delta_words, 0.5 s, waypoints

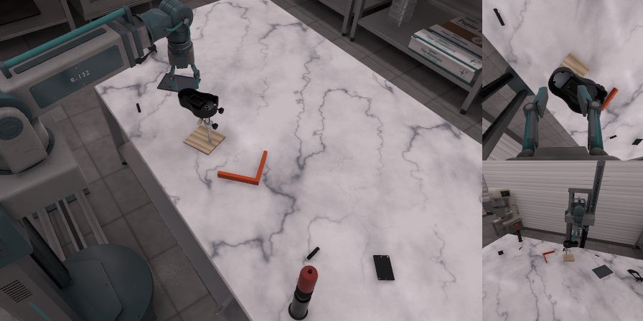R -171 753 949, 0 100 0, 99 -1 12, 51. Base. Camera 972, 0 76 65, 100 0 0

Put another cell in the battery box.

R left 29 up 5 away 34 ccw 50 open 3 B500500500
